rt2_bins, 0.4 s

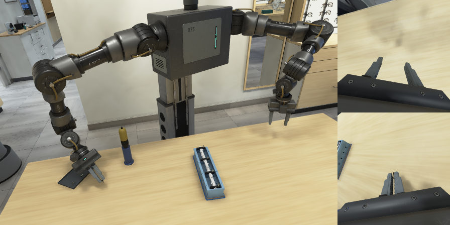R 169 -581 51, 64 27 -72, 4 -95 -31, 6. L 401 267 116, 0 0 -100, 73 68 0, 60. Base. Camera 904 -646 744, -75 43 -51, 53 84 -7

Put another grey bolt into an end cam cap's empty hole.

0 180 166 135 160 159 100 255 128 128 128 128 128 128 115 128 128 128
